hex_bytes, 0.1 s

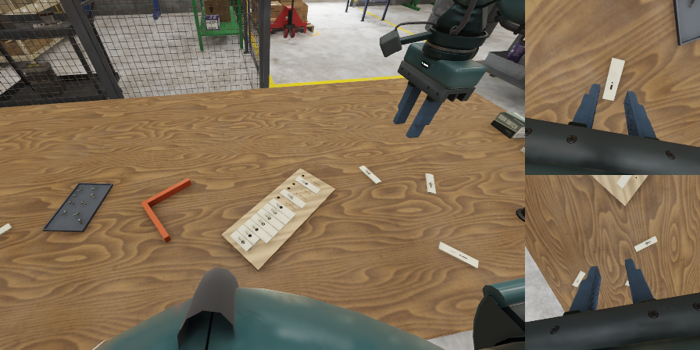R 268 241 362, 0 100 0, -14 0 99, 34. L -625 427 265, 0 100 0, 82 0 -57, 34. Base. Camera 484, 0 72 69, 100 0 0

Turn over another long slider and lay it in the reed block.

800800800800800800B088057FC826800800800B16800800800
